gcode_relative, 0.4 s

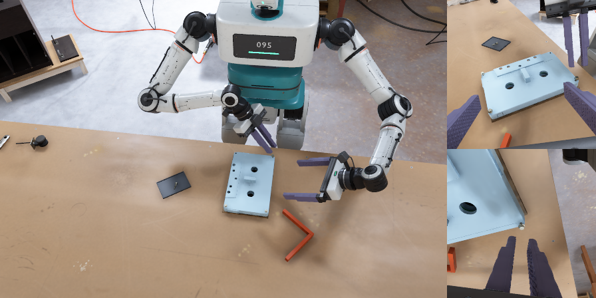R 296 50 88, 19 57 -80, -88 45 12, 19. L 469 141 157, -23 -82 -53, -96 27 -1, 128. Base. Camera 1151 72 1210, -59 -14 -80, -16 99 -5

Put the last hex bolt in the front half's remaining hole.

T1 G91 G1 X1.6 Y-4.1 Z25.1 A0.2 B8.0 C-14.0 S18.6
